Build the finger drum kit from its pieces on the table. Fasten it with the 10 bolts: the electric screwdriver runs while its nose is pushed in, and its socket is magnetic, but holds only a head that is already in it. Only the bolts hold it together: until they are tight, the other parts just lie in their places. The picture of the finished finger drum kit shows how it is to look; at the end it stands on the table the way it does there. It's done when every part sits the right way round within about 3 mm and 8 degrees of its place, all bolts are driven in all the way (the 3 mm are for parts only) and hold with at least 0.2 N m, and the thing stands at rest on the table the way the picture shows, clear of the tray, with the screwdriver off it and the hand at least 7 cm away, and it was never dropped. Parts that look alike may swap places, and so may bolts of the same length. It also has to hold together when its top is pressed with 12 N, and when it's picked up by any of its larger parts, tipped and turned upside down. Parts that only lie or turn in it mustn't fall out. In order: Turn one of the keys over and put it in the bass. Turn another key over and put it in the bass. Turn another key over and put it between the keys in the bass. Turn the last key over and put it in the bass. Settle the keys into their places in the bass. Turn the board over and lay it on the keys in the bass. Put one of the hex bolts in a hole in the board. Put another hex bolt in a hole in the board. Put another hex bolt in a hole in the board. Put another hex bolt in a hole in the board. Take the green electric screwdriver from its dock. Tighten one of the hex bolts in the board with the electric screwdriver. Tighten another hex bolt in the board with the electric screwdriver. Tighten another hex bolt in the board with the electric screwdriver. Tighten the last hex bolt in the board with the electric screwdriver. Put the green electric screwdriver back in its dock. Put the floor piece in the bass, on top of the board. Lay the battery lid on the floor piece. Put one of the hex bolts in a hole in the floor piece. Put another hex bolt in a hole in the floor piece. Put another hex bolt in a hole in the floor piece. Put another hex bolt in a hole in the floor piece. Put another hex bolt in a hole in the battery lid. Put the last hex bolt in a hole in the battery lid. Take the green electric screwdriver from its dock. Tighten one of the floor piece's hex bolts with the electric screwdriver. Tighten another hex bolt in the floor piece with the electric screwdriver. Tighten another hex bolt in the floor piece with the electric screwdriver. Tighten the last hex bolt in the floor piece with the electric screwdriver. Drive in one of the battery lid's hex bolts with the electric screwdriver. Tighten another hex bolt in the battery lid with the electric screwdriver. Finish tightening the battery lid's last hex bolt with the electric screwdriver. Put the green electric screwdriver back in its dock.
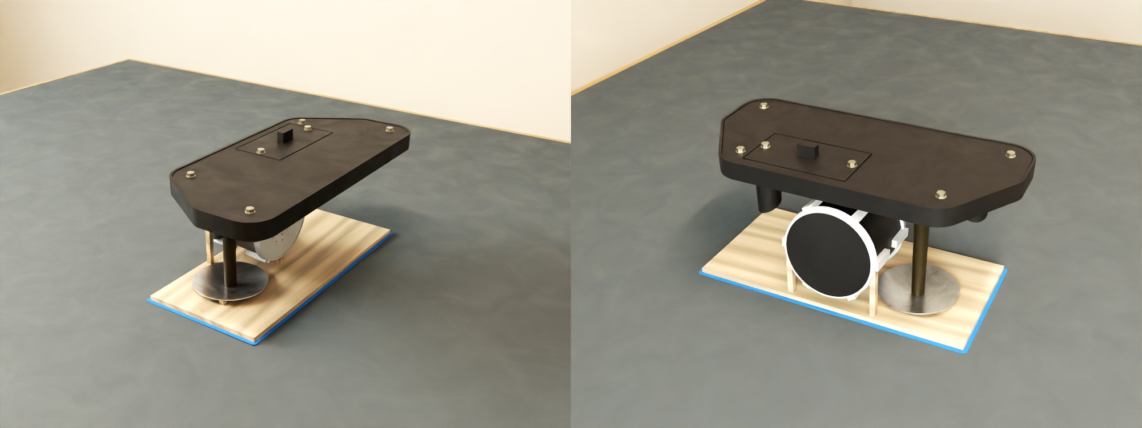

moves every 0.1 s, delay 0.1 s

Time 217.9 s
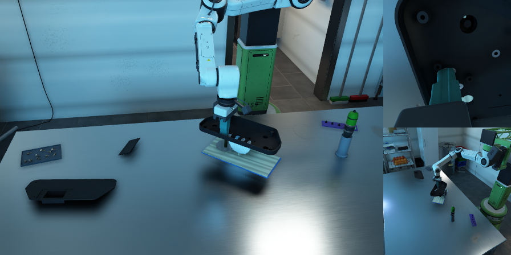C533 R534683514499600500555500584000e523586586

R500511499
hold
hold
R500511500
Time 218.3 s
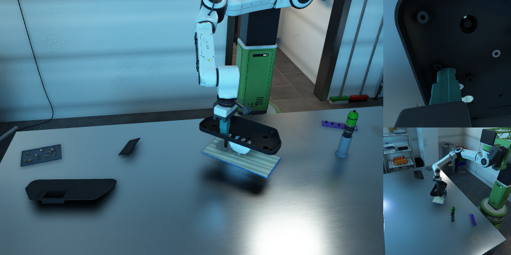C533 R534683514500600501555499584000e523586586

R501510501
hold
hold
R500510500
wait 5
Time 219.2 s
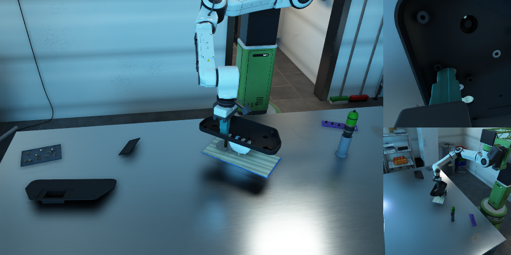C533 R534683514500600501555499584000e523586586

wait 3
R500507500
R500503500
R500499500
R500494500
R501490500
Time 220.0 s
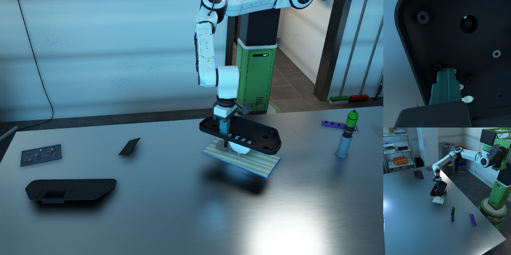C533 R534682514500600500554500584000e523585586

R502490500
R506493498
R511497497
R512501497
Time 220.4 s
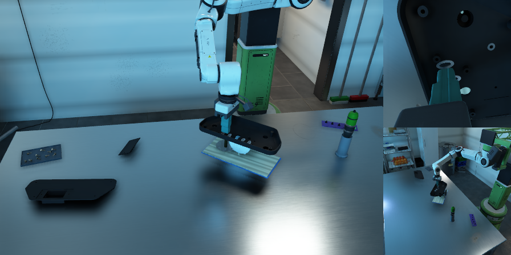C533 R536679513500600500554500584000e523583586

R510505498
R506506499
R502507499
R500506500
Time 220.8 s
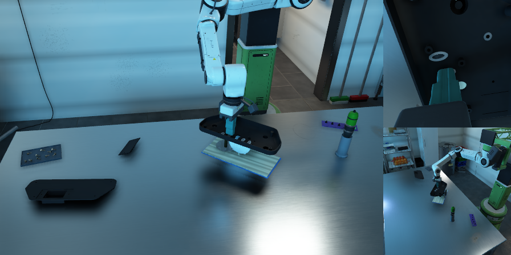C533 R539682513500600500554500584000e524585584

R500506500
R500505500
R500505500
R500506500
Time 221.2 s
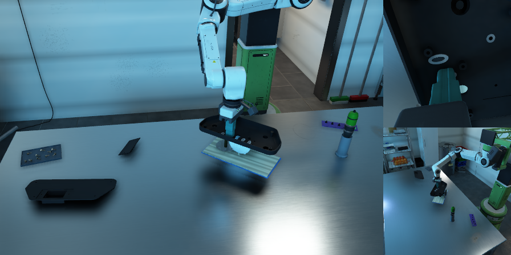C533 R539683513500600500554500584000e524586584

R500508500
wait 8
R500506500
R500502500
R500498500
R500494500
R501490499
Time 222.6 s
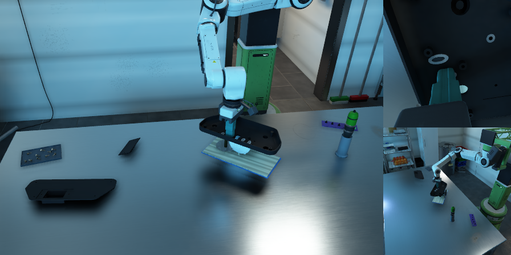C533 R539683512500600501554500584000e524585584

R503490498
R506493496
R510497494
R513499492
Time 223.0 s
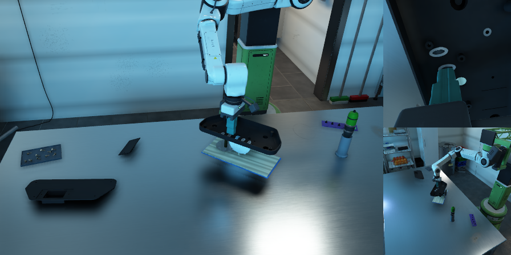C533 R541680511500600500554500584000e524583582

R514500491
R514500491
R514500492
R512502493
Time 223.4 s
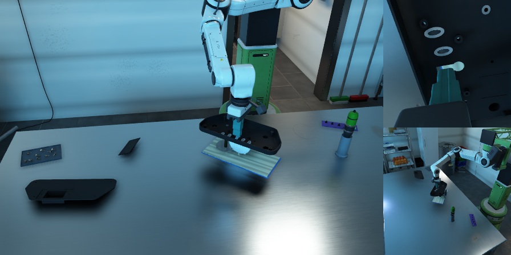C533 R547680507500600500554500584000e526583578

R510504494
R506505496
R502506499
R500507500
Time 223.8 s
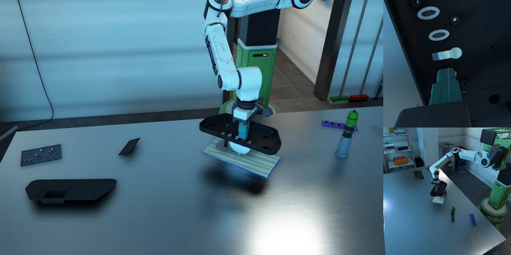C533 R550681505500600500554500584000e528585575

R500506500
R500505500
R500506500
R500508500
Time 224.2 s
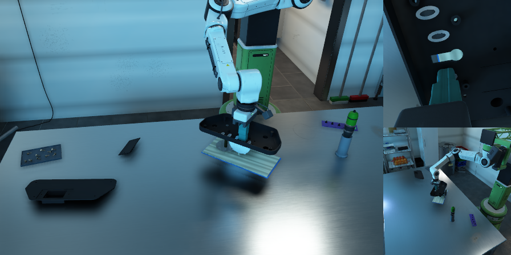C533 R550683505500600500555500584000e528586575

R500510500
R500510500
hold
hold
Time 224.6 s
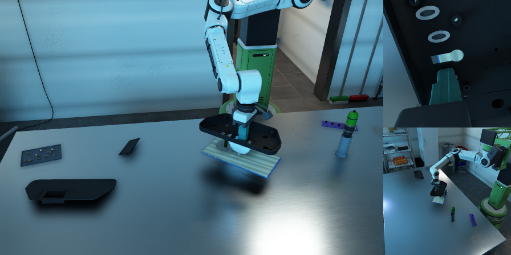C533 R550683505500600500554500584000e528586575

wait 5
R500507500
R500503501
R500499501
R500495500
R500492500
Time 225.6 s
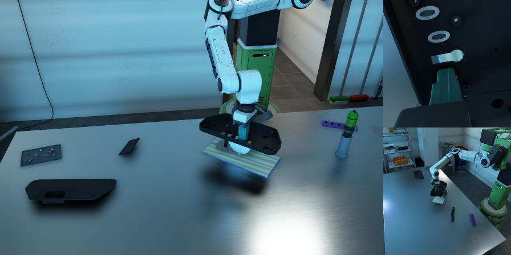C533 R550683505500600500554500584000e528586575

R501490498
R503492496
R507496493
R508500491
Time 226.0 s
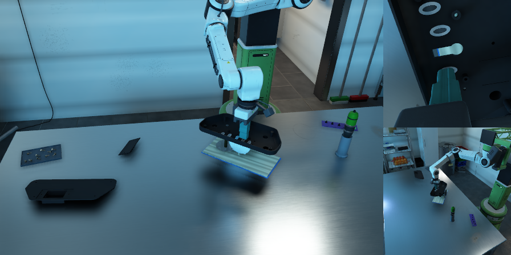C533 R551680504500600500554500584000e528584574

R507503492
R505505495
R502507498
R500507499
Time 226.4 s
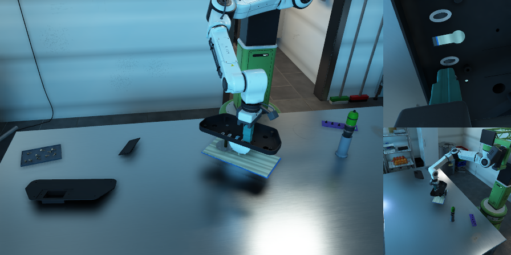C533 R553682501500600500554500584000e530586571

R500506500
R500505500
R500506500
R500507500
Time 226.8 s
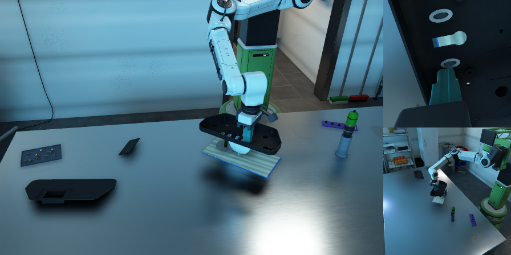C533 R553683501500600500554500584000e531587571

R500507500
R500509500
hold
hold
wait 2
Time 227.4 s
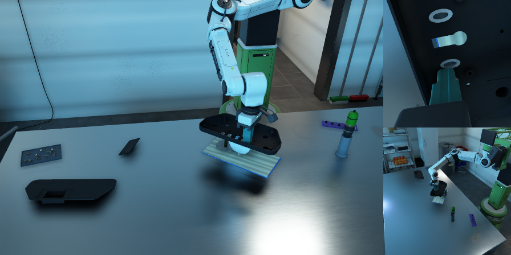C533 R553683501500600500554500584000e531587571

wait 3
R500508500
R500503500
R500496500
R500487501
R501479502
R504477507
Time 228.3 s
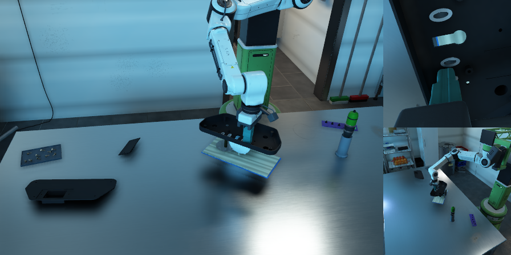C533 R554680501500600500554500584000e530584572

R508479512
R511482516
R511485517
R509490514
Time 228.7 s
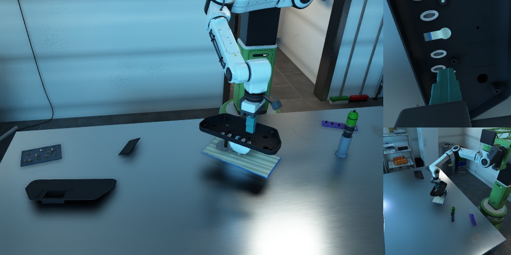C533 R557672507500600500554500584000e527577576

R506493509
R503497505
hold
hold
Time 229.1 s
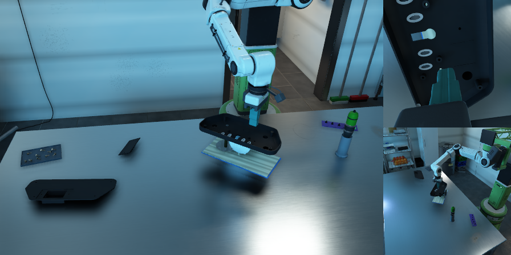C533 R559669510500600500554500584000e527575577

hold
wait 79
R502498501500499500514
R505494502500498500506
R511493505500494501510
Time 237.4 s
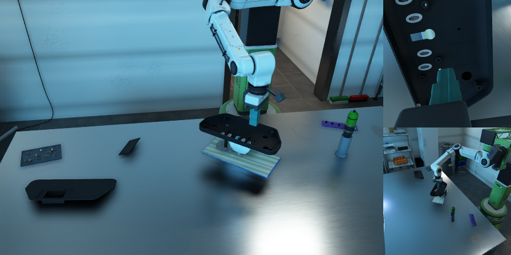C533 R560669510500600500554500584000e527574577

R520496510501489502500
R529500515502484503520
R537501519502478504500
R541500521503474505527e511495481
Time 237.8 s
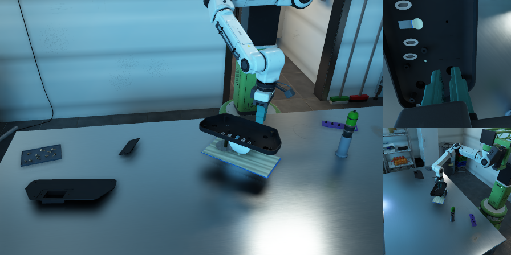C533 R571668516495600502533500595011e529571573

R541501521504472505500
R540502521504471505526
R539503520505470505500
R537503520506471505519
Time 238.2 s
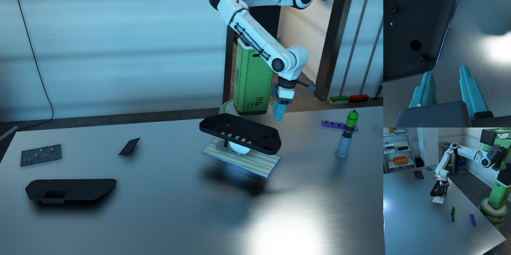C533 R589669525487599503491495599046e536570562

R535504519507471504500
R533504518508471504513
R533505518508471504500
R533505518508472504513
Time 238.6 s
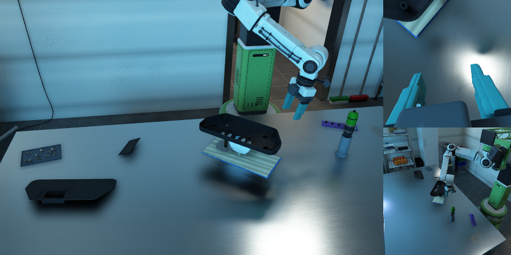C533 R601670532479598506455485588068e548570549

R532505518509472504500
R530505517510472504513
R530505517511472504500
R530505516511472503507
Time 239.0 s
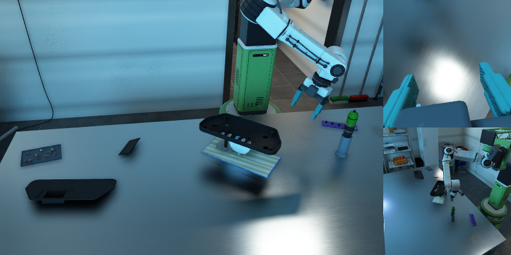C533 R616673540469595509422470555090e564573537

R529506516512473503500
R528507516512473503500
R529507515513473503500
R530506514513473502500
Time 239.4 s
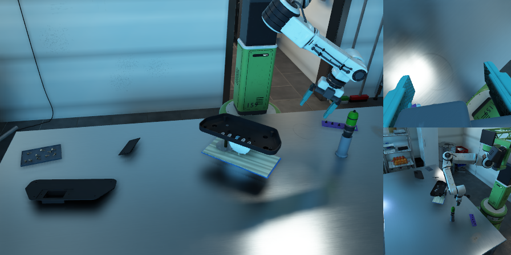C533 R627675546462592511410460519094e582579529

R530507515514474502500
R530508515514474502500
R530509515515474502500
R531509514516474502500
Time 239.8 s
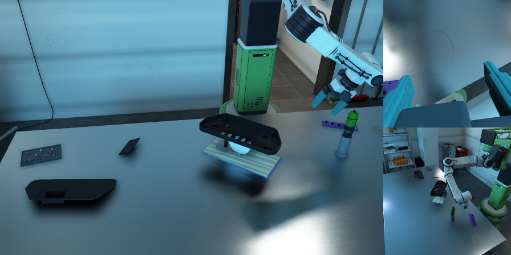C533 R639679552454588513413458475094e601586525

R532510514516475502500
R534510514516475502500
R535510514517476502500
R537511514518476501500
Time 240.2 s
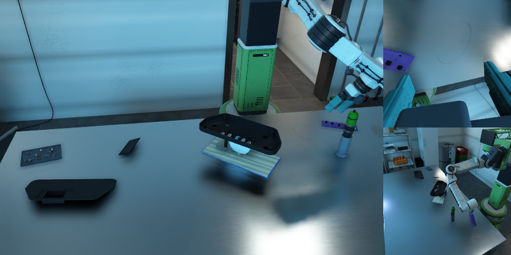C533 R653683558446583515431466436094e620594526

R539513515519476501500
R541514516518477501500
R541515516517479501500
R536515514515482500500
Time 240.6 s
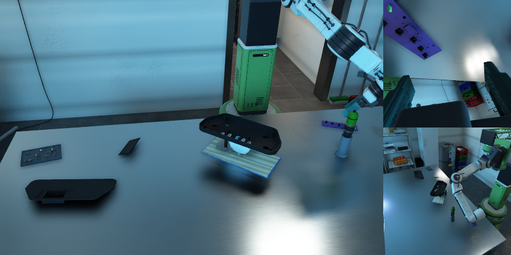C533 R670688565438577517458486410094e641603533

R528517511512487500500
R517517507507492500500
R508515503
R501511500
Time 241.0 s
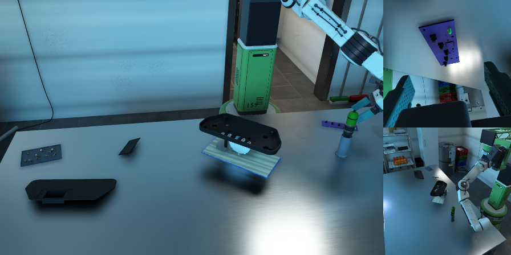C533 R680695569435574517474500403094e651610540

hold
hold
hold
hold
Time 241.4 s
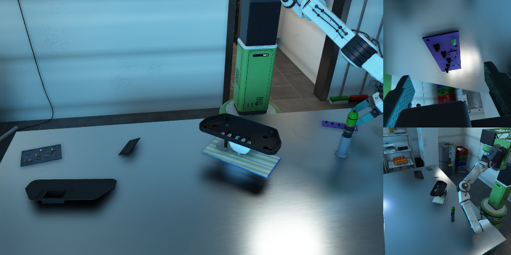C533 R680698569435574517474500403094e651611540

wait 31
R501501500501500500497
R502504500501500502500
R504507499501500504500
R505512498502500506497
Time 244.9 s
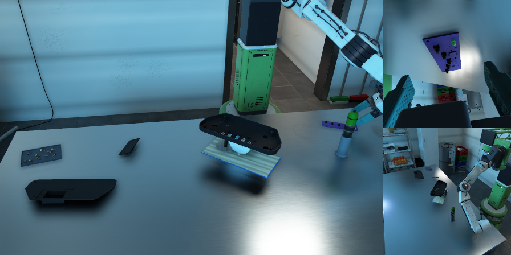C533 R681699568434573518474500403091e653612542

R506515498502500508497
R505514498502500507497
R504511499501500505497
R502510499500500502497
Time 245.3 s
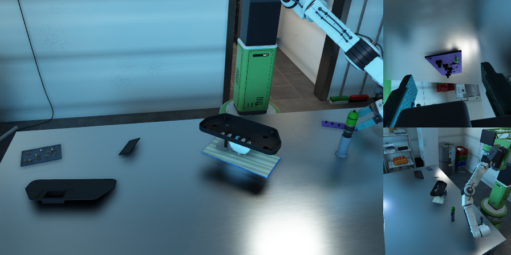C533 R683704567427565520474500404085e660618550

R501509500500499500497
R500507500500499500497
R500505500500500500497
R500503500500500500497
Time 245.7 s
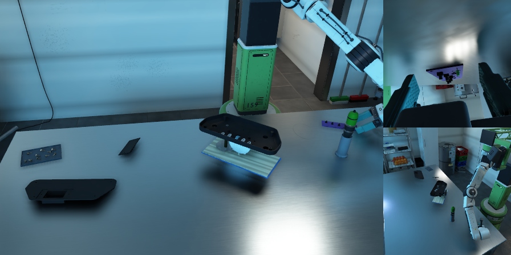C533 R684708567426564520474500403079e661621552

R500501500500500500497
R500501500500500499497
R500501500500500499497
R500501500500500499497
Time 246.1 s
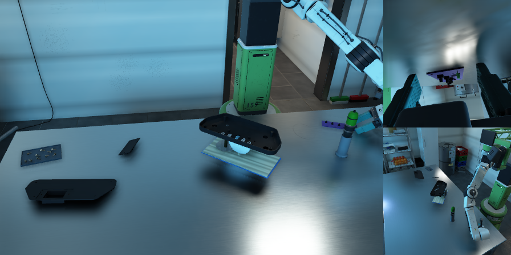C533 R684708567426564520474500403074e661621552

R500501501500500500497
hold
R500501500500500500497
hold
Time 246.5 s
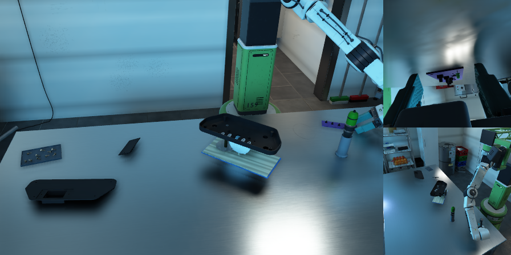C533 R684708567426564520474500403068e662621552

R499501500500500499497
hold
R499501501500500500497
hold
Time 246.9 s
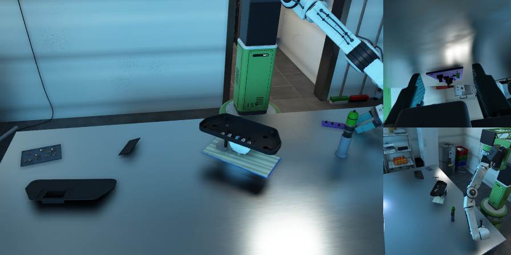C533 R684708567426564520474500403062e661621552

R499501500500500500497
hold
R499501500500500499497
hold
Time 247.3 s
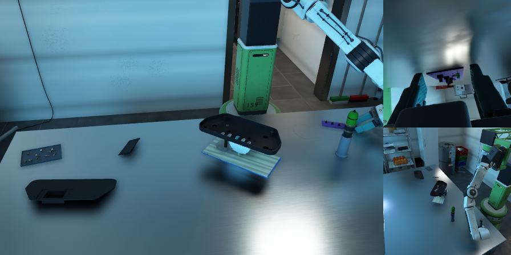C533 R684708567426564520474500403057e661621552

R500501501500500500497
hold
R499501501500500500497
hold
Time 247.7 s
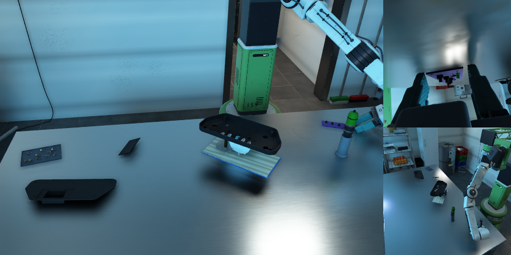C533 R684708567426564520474500403051e661621552

R499501500500500500497
hold
R499501500500500500497
hold
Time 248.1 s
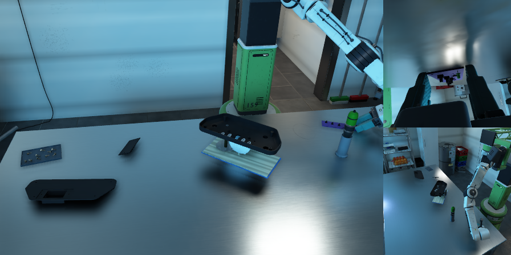C533 R684708567426564520474500403046e662621552

R499501500500500500497
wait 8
R499497500499500498500
R499492501499500495500
R499485501498500492500
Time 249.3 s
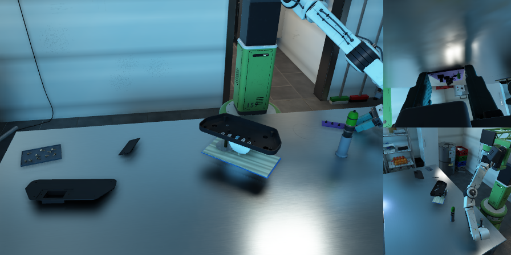C533 R683707567428567519474500403046e659619550

R499479500497500489500
R499475500496501485500
R498474501495501481500
R498475501494500479500
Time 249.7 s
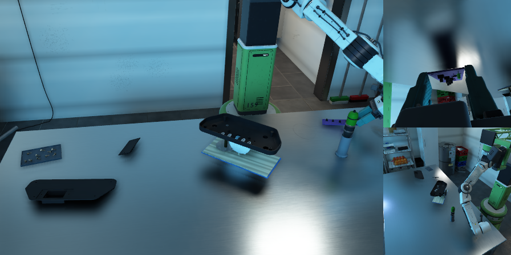C533 R683699567441579516474500403046e648608538

R498475501494500477500
R498474501494500477500
R497474501494500476500
R498477501494500476500
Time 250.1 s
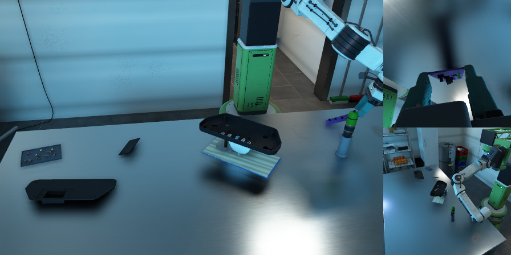C533 R682687568475597506474500403046e631595528

R498480500494500477500
R499483500494500477500
R499484501494500476500e457494496
R499487501494500476500
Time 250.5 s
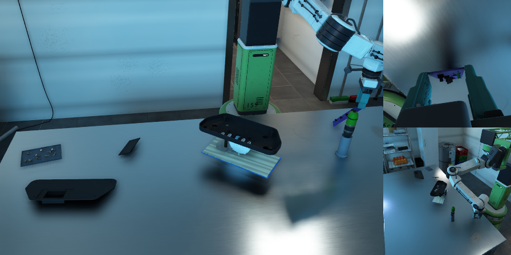C533 R682680568506600498474500403046e613590525

R499489500494500476500
R500491500494500476500
R500494500494500476500e450522511
R500496500493500476500
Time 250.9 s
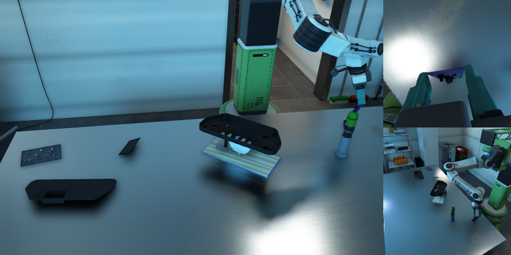C533 R682675568544589489474501403046e593594527

R499498500493500476500e442537526
R500500501494500479500e442543534
R500502501495500483500e446545541
R500503501496500485500e446552554
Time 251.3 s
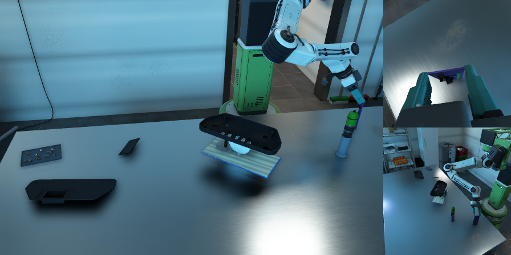C533 R682675568569570482474500403046e570611541

R496505501497500487500e447552565
R489510502497500491500e455540564
R481512505e465518548
R472511508500500501500e471499532
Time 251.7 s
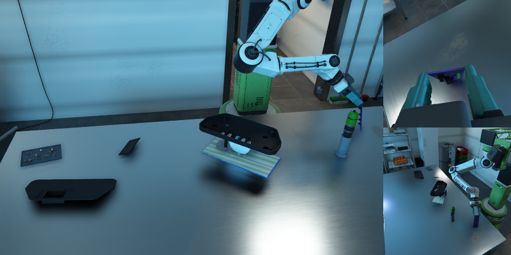C533 R679678569578560479474500403046e551627565

R467513508502500507500
R465515509503500511500
R466517509504500513500
R467521509504500515500e495484494
